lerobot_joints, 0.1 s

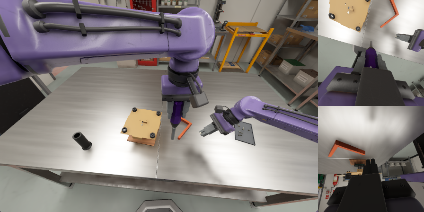R joints 146 74 24 117 -22 -70 116, 420 -230 101, -5 65 -76, -99 -15 -7, 3. L joints 157 -1 59 87 10 -97 89, 371 -70 309, 0 -1 -100, -1 -100 1, 34. Torso joints 625. Base. Head -3 45. Camera 132 -4 583, 71 -3 -71, -5 -100 0
{"right_j1.pos": 146.4, "right_j2.pos": 73.5, "right_j3.pos": 24.0, "right_j4.pos": 116.9, "right_j5.pos": -21.6, "right_j6.pos": -69.5, "right_j7.pos": 115.8, "right_grip.pos": 3, "left_j1.pos": 157.2, "left_j2.pos": -0.7, "left_j3.pos": 59.3, "left_j4.pos": 86.5, "left_j5.pos": 10.2, "left_j6.pos": -97.2, "left_j7.pos": 89.2, "left_grip.pos": 36, "t1.pos": 625.1, "forward.pos": 0.0, "left.pos": 0.0, "turn_left.pos": 0.0, "pan.pos": -2.6, "tilt.pos": 45.1}

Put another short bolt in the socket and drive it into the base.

{"right_j1.pos": 139.5, "right_j2.pos": 72.7, "right_j3.pos": 28.8, "right_j4.pos": 123.4, "right_j5.pos": -14.2, "right_j6.pos": -57.8, "right_j7.pos": 111.0, "right_grip.pos": 0, "left_j1.pos": 157.1, "left_j2.pos": -0.5, "left_j3.pos": 59.5, "left_j4.pos": 86.4, "left_j5.pos": 10.1, "left_j6.pos": -97.5, "left_j7.pos": 89.5, "left_grip.pos": 25, "t1.pos": 623.2, "forward.pos": 0.0, "left.pos": 0.0, "turn_left.pos": 0.0, "pan.pos": -2.8, "tilt.pos": 45.1}
